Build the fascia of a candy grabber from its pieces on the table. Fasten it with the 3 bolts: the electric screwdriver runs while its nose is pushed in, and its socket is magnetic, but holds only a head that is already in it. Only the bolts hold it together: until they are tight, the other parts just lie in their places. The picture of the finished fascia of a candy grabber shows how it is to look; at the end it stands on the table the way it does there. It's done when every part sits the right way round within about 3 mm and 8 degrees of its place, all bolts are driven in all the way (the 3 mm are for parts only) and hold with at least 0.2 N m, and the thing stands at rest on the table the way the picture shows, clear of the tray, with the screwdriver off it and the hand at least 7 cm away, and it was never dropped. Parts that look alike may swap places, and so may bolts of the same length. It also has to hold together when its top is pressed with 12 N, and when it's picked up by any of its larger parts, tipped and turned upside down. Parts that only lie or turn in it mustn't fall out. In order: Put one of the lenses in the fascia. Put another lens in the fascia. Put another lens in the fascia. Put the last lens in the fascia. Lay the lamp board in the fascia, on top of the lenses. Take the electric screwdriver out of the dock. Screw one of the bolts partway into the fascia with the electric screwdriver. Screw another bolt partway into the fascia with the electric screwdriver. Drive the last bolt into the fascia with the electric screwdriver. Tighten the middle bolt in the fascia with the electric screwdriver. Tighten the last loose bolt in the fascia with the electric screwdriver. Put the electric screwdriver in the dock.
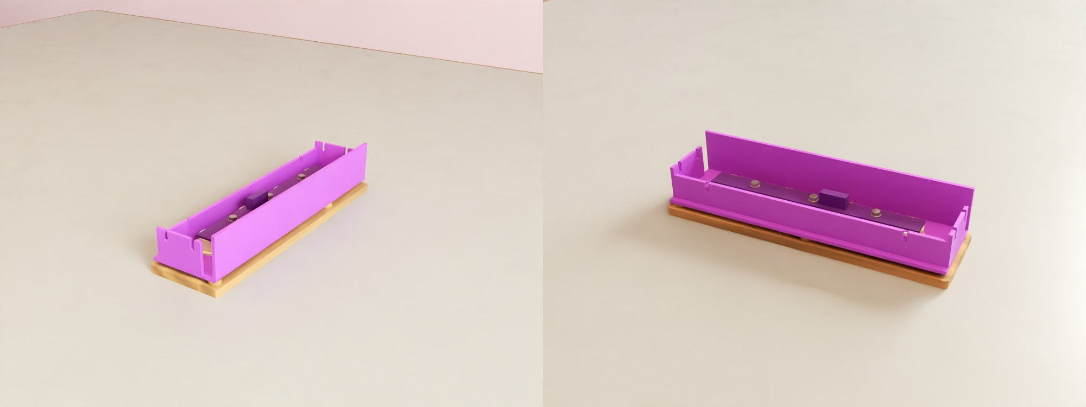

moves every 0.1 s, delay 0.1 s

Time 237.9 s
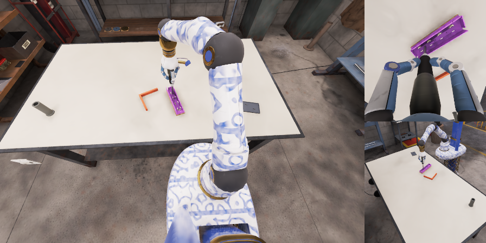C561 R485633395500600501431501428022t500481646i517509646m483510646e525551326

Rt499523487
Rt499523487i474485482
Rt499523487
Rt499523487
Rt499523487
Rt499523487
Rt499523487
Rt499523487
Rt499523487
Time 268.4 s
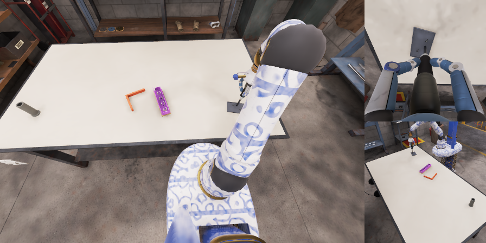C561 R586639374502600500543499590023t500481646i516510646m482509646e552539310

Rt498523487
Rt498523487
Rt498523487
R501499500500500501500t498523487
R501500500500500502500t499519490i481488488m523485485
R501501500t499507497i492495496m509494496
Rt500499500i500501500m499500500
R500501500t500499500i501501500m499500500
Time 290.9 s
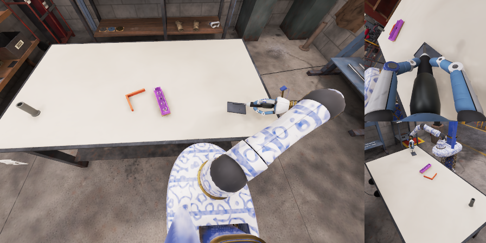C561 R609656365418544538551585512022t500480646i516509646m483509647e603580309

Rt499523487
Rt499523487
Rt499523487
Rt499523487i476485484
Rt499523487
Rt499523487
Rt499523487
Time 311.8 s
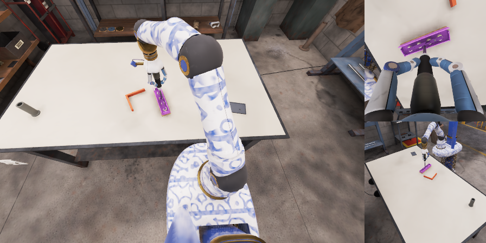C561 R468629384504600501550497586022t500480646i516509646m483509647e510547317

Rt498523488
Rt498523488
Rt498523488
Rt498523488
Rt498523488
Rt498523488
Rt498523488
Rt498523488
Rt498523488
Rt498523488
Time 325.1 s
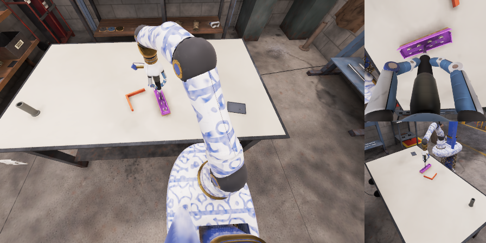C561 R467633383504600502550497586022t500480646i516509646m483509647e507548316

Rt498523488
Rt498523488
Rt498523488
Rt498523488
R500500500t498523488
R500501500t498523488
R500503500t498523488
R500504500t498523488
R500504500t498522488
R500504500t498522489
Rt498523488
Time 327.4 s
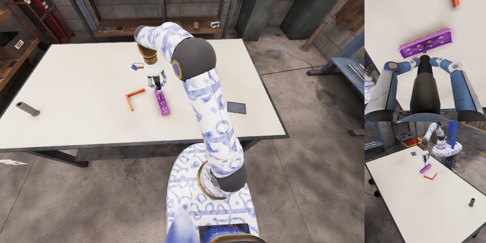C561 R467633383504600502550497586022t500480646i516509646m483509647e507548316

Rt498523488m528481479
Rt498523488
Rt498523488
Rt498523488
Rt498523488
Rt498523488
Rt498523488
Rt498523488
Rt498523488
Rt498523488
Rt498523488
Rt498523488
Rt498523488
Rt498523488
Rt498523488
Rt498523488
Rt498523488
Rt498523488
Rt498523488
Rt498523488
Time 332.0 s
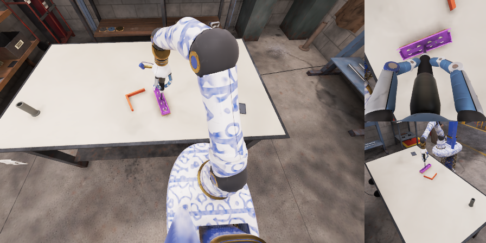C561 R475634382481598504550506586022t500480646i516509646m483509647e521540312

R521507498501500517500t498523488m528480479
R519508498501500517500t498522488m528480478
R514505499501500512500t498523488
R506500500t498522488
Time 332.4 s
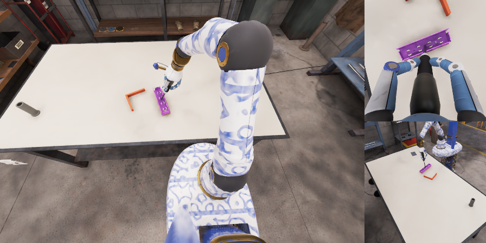C561 R482636381460592507548514587022t500480646i516509646m483509647e530538311

R500494500500500499500t498523488m528480479
R498487500500500496500t498523488
R495478501499500493500t498523488
R494472501498500489500t498523488
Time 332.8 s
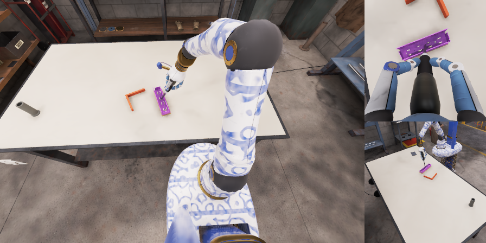C561 R483634381459591508548515587022t500480646i516509646m483509647e532537309

R503474499498501489500t498523488
R518478497498503491500t498523488m528481479
R531486496498504494500t498523488i478487486
R537494494498504496500t498523488
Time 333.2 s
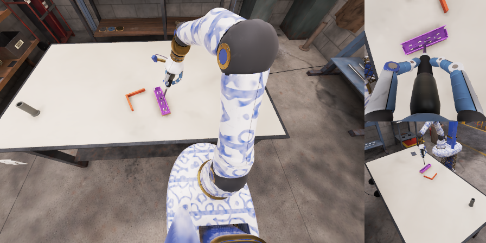C561 R485624381472596506551510585022t500480646i516509646m483509647e528535305

R541498494499505496500t498523488
R541498494499505496500t498523488
R541497494498505496500t498523488
R541497494498505496500t498523488
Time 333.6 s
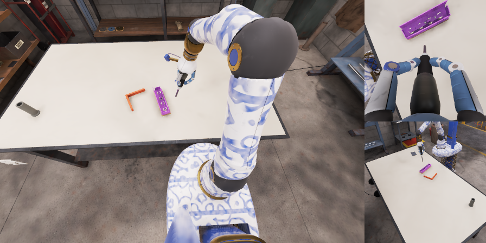C561 R502623378477597506557509581022t500480646i516509646m483509647e532532301

R542498495499505496500t498523488
R542498495499505497500t498523488
R541498495498505497500t498523488
R541498495498505496500t498523488
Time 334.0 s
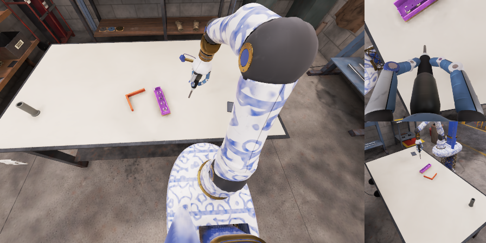C561 R519622376482598505564507577022t500480646i516509646m483509647e535531297

R540498494499505496500t498523488
R539499493499505496500t498523488
R540499493498505496500t498523488
R540498493498505496500t498523488
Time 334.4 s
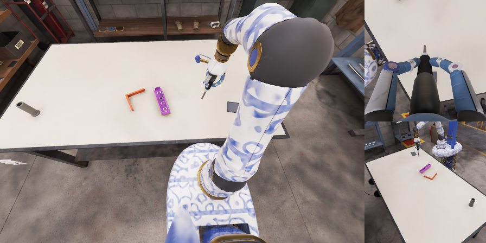C561 R537622373488599505569505572022t500480646i516509646m483509647e538530295

R542497493499505496500t498523488
R542497494499505497500t498523488
R541498496498505497500t498523488
R540499497498505496500t498523488
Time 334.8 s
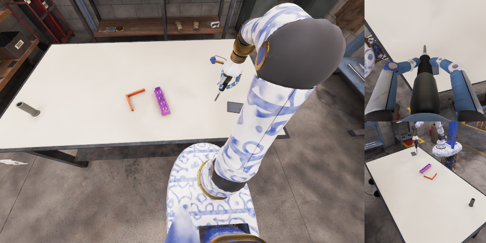C561 R554622370492600503575504566022t500480646i516509646m483509647e541530295

R540499496499505496500t498523488
R540499496499505496500t498523488
R541500495499505496500t498523488
R541500495499505496500t498523488
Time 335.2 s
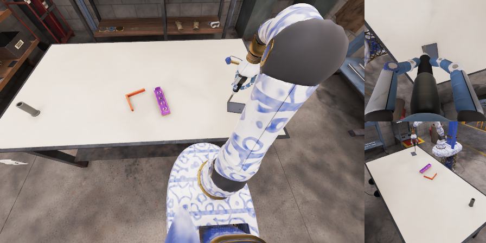C561 R574622368498600501580501560022t500480646i516509646m483509647e545532298

R538501495499505496500t498523487i478488486
R533504496499505497500t498523488
R526512497499503498500t498523488
R518520498t498523488
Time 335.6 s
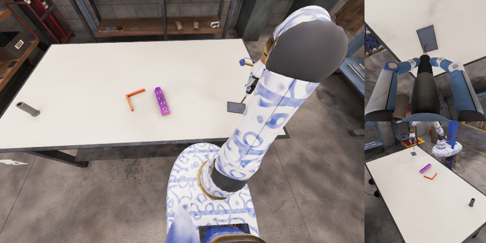C561 R588623367502600500584499555022t500480646i516509646m483509647e548533300

R510521499t498523487
R505518499t498523487
R502511499t498523487
Rt498523488
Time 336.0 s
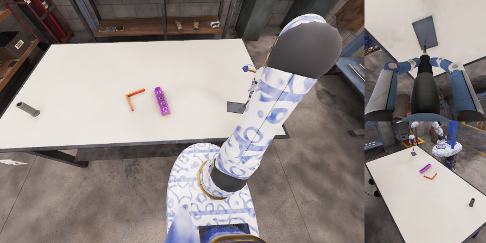C561 R593631366503600499584498554022t500480646i516509646m483509647e551536304

Rt498523488
Rt498523488
Rt498523488
Rt498523488
Rt498523488
Rt498523488
Rt498523488
Rt498523488
Rt498523488
Rt498523488
Rt498523488
Rt498523488
Rt498523488
Rt498523488
Rt498523488
Rt498523488
Rt498523488
Rt498523488
Rt498523488
Rt498523488
Rt498523488
Rt498523488
Rt498523488
Rt498523488
Rt498523488
Rt498523488
Rt498523488
Rt498523488
Rt498523488
Rt498523488
Rt498523488
Rt498523488
Rt498523488
Rt498523488
Rt498523488
Rt498523488
Rt498523488
Rt498523488
Rt498523488
Rt498523488
R499500500t498523488
R497505502t498523488
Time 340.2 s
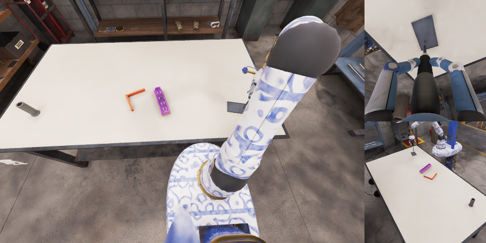C561 R593633366503600499584498554022t500480646i516509646m483509647e551536305

R495509503t498523488
R496509503t498523488
R498506501t498523488
R499505500t498523488
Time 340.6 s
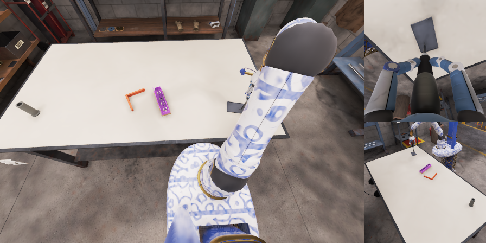C561 R592636367503600499584498554022t500480646i516509646m483509647e551537306

R500504500t498523488
Rt498523488
Rt498522488
Rt498522488
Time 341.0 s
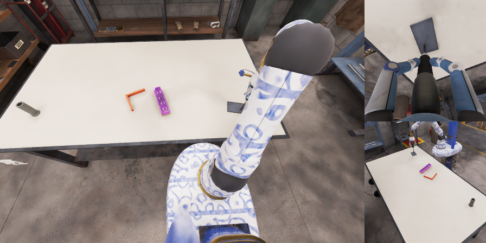C561 R592638367503600499584498554022t500480646i516509646m483509647e552537307

Rt498522488
Rt498523488m529481479
Rt498523488
Rt498522488
Rt498522488m528481479
Rt498523488
Rt498523488
Rt498523488
Rt498522488
Rt498522488
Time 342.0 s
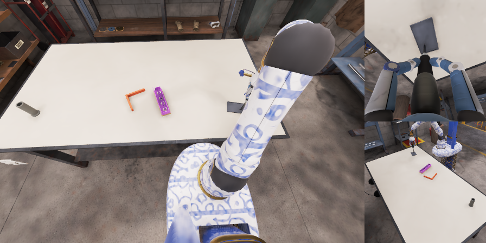C561 R592638367503600499584498554022t500480646i516509646m483509647e552537307

Rt498523488
R497500502t498523488
R495500504t498523488
R492499507500501500500t498523488
R491499508t498523488
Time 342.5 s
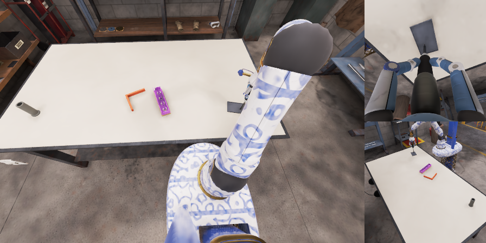C561 R591638368503600499584498554022t500480646i516509646m483509647e551537307

R490499509t498523488
R489499510501501500500t498523488
R488499511t498523488
R487499511t498523488
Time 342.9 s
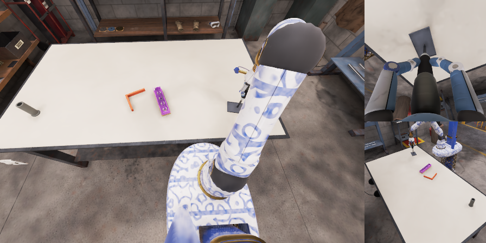C561 R586638372503600499585498552022t500480646i516509646m483509647e550538309

R487499511t498523488i477488486
R487500511500501500500t498523488
R488500510t498523488
R489499509t498523488
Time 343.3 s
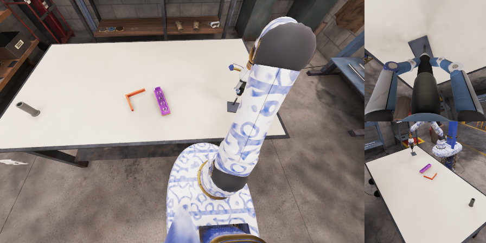C561 R581638377503600499586498552022t500480646i516509646m483509647e548539311

R491499507t498523488
R493499506500501500500t498523488
R495499505t498523488
R496499505t498523488
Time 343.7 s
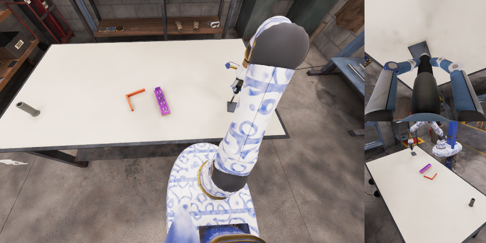C561 R577638380503600499586498551022t500480646i516509646m483509647e547540313

R497499503t498523488
R498499502t498523488
Rt498523488
R500499500t498523488
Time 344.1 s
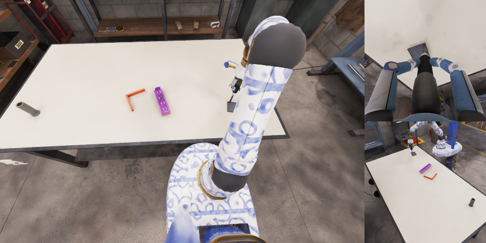C561 R576638381503600499586498551022t500480646i516509646m483509647e546540314

R505497497503500504500t498523488
R511495494505499509500t498523488
R518496491507499513500t498523488
R521499489508499516500t498523488
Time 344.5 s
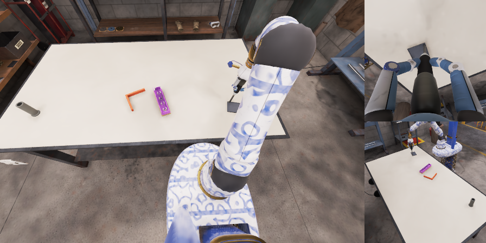C561 R579637380495600503586502552022t500480646i516509646m483509647e549540312

R524502488508499517500t498523488
R525504488508499517500t498523488
R525507489509499517500t498523488
R524508489509499517500t498523488
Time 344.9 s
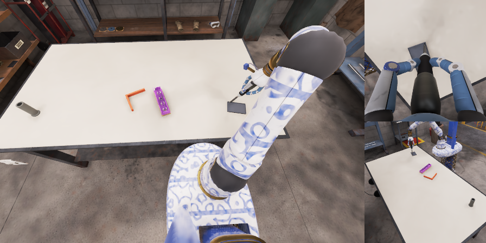C561 R588638375471595515583517554022t500480646i516509646m483509647e561541308

R523510489509499517500t498523488
R523512489509499517500t498523488i478487485
R522513489508499516500t498523488
R520514490508499516500t498523488
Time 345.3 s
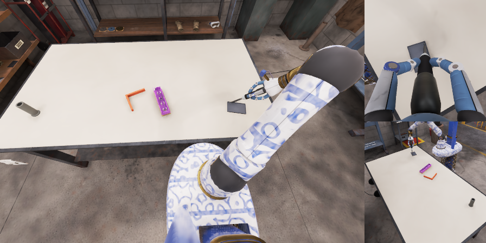C561 R597643371449582526576529558022t500480646i516509646m483509647e576548307

R519516491509500517500t498522488
R518518491509500517500t498522488
R516520492509499516500t498522488
R514522493509499516500t498523488
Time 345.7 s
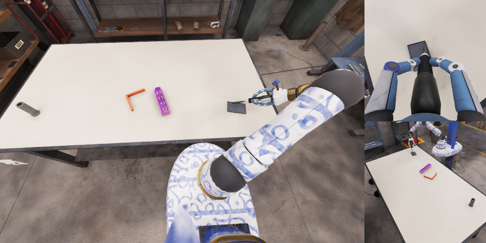C561 R605650367429561535566540564022t500480646i516509646m483509647e596565306

R511520495508499515500t498523488
R508516497506499513500t498523488
R504510498504500507500t498522488
Rt498523488
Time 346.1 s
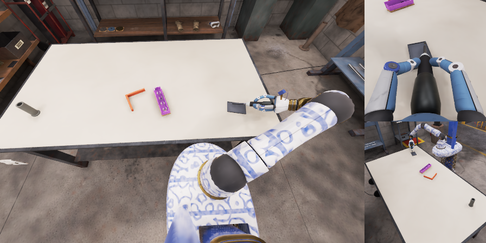C561 R608657366419545538557545569022t500480646i516509646m483509647e604578305

Rt498523488
Rt498523488
Rt498523488
Rt498523488
Rt498523488
Rt498523488
Rt498523488
Rt498522488
Rt498522488
Rt498523488
Rt498523488
Rt498523488
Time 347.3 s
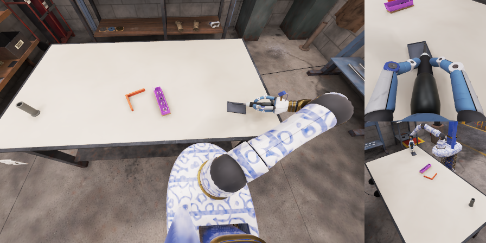C561 R608657366419544539558544569022t500480646i516509646m483509647e605580304

Rt498522488
Rt498522488
R499499501t498523488i478487486
R496499503t498523488
R495500504t498523488
R495500504t498522488
R496501503t498522488
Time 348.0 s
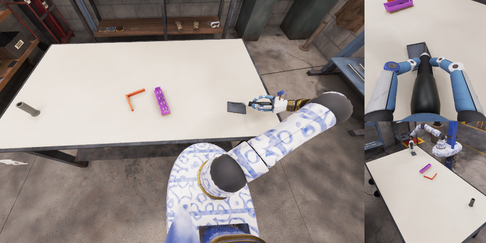C561 R607657367419544539558544569022t500480646i516509646m483509647e605579305

R496500502t498522488
R497500501t498522488
R498500501t498522489
R498500501t498522489
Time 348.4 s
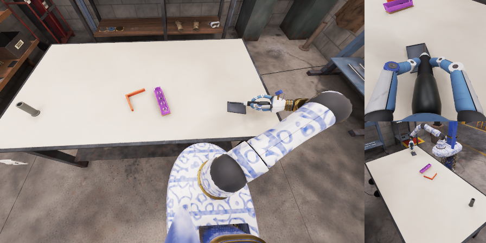C561 R605658368419544539558544569022t500480646i516509646m483509647e605579305

R498499501t498522489
R498499500t498522489
Rt498522489
Rt498522489
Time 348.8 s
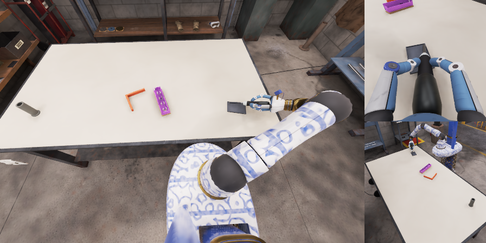C561 R604658368419544539558544569022t500481646i516509646m483509647e604579306

Rt498522489
Rt498522489
Rt498522489
R500499501501499499500t498522489
R499499501507497497500t498522489
R499499500513494494500t498522489m529482479
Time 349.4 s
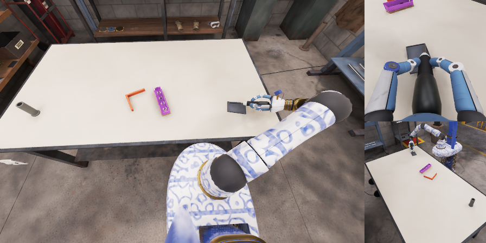C561 R604658368419545539557543570022t500481646i516509646m483509647e604579306

R499500500516492493500t498522489
R499500500516492492500t498522488
R500500500516493492500t498522488
R500499500516493492500t498522488
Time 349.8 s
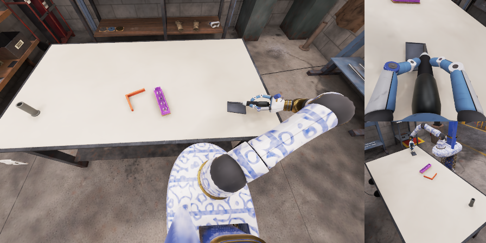C561 R604658368420544540552519583022t500481646i516509646m483510647e605579304

R500499500516492493500t498522489m529481479
R500499500516492492500t498522489
R500499499516492492500t498522489
R500499499516492492500t498522489
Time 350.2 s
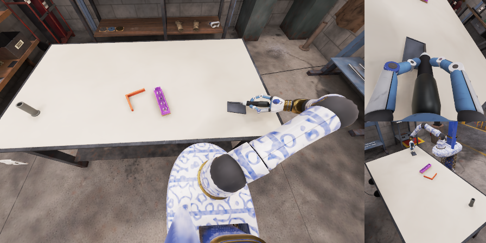C561 R604658368420544541542493590022t500481646i516509646m483509647e606579302

R500500500516493493500t498522488
R500500500516493493500t498522488m529481478
R499499499516492492500t498522488
R499499500516492492500t498522488
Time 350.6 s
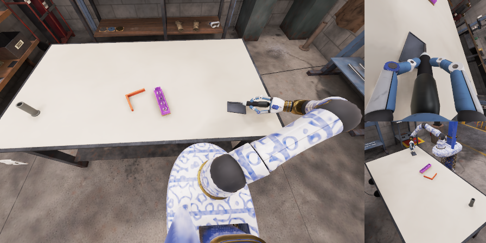C561 R604658368420543542528465589022t500480646i516509646m482509647e608580299

R500499500516492492500t498522488
R500500500515493493500t498522488
R500500500509496496500t498522488
Rt498522488
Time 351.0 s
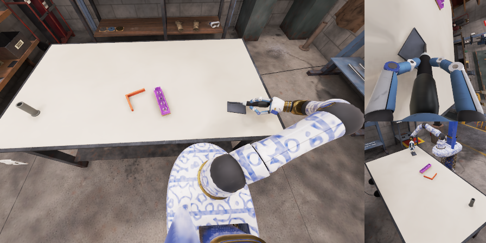C561 R604658368420542542515446583022t500480646i516509646m482509647e609581297

Rt498522488
Rt498522488
Rt498522489
Rt498522489
Rt498522489
R501497498t498522489
R504496496t498522489m530481478
R507495492t498523488
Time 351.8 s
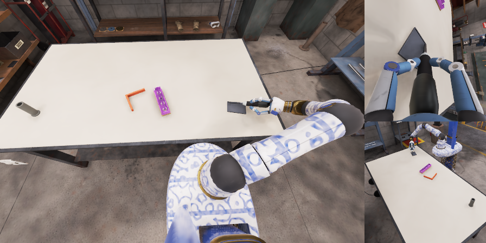C561 R604657367420542542515446583022t500480646i516509646m482509647e609580297

R509495489t498523488i478488487
R509495488t498523488
R507495490t498523488
R504497494t498523488
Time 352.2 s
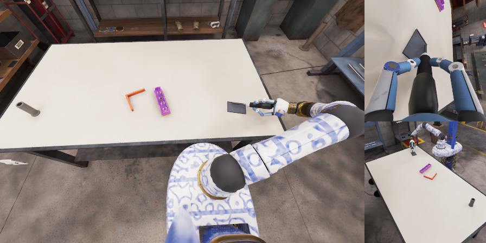C561 R608656364420542542515446582022t500480646i516509646m482509647e610580295

Rt498523488
Rt498523488
Rt498523488
Rt498523488
Rt498523488
Rt498523488
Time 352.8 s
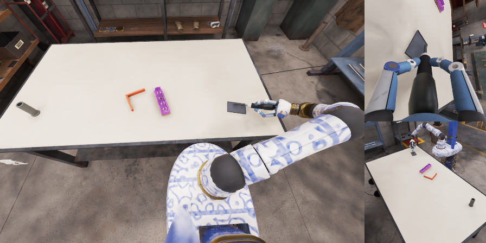C561 R609655362420542542515446583022t500480646i516509646m482509647e610580294

Rt498523488m530482478
Rt498523488
Rt498523488
Rt498523488
Rt498523488
Rt498523488
Rt498523488
Rt498523487
Rt498523487
Rt498523487
Rt498523488
Rt498523488
Rt498523488
Rt498523488
Rt498523488
Rt498523488
Rt498523488
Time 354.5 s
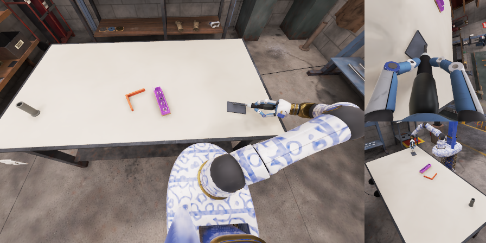C561 R609655362420542542515446583022t500480646i516509646m483509647e610580294

Rt498523488
Rt498523488
Rt498523488
Rt498523488
Rt498523487
Rt498523487
Rt498523488
Rt498523488
Rt498523488
Rt498523488
Rt498523488
Rt498523488
Rt498523488
Rt498523488m529481478
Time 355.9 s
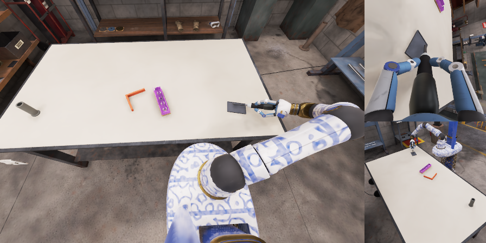C561 R609655362420542542515446583022t500480646i516509646m483509647e610580294

Rt498523488
Rt498523488i479489488
Rt498523488
Rt498523488
Rt498523488
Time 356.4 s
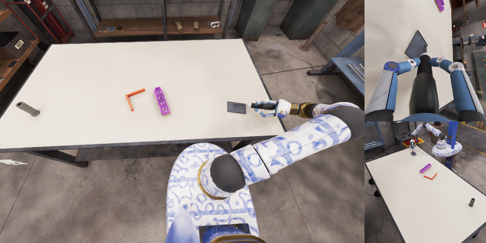C561 R609655362420542542515446583022t500480646i516509646m482509647e610580294

Rt498523488
Rt498523488
Rt498523488
Rt498523488
Rt498523488
Rt498523488
Rt498523488
Rt498523488
Rt498523488
Rt498523488
Rt498523488
Rt498523488
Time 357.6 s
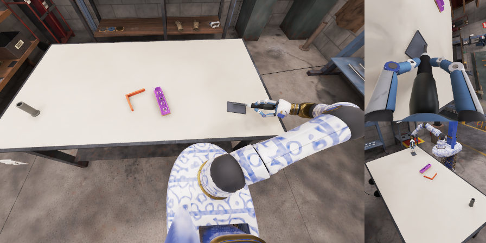C561 R609655362420542542515446583022t500480646i516509646m482509647e610580294

Rt498523488
Rt498523488
Rt498523488
Rt498523488i479488488
Rt498523488
Rt498523488
Rt498523488
Rt498523488
Rt498523488
Rt498523488m530481478
Rt498523488
Rt498523488
Rt498523488
